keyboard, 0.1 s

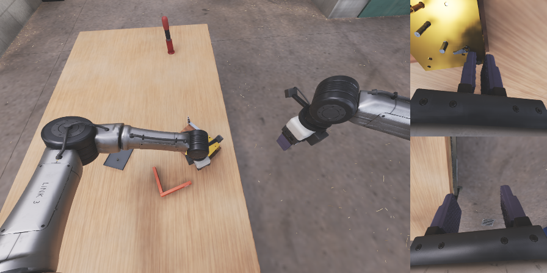R 261 427 217, 0 100 0, 90 0 43, 60. L -25 644 221, 0 100 0, 45 0 -89, 12. Base. Head 2 62. Camera 702, 0 88 47, 100 0 0

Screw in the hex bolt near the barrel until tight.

L> q6 z3
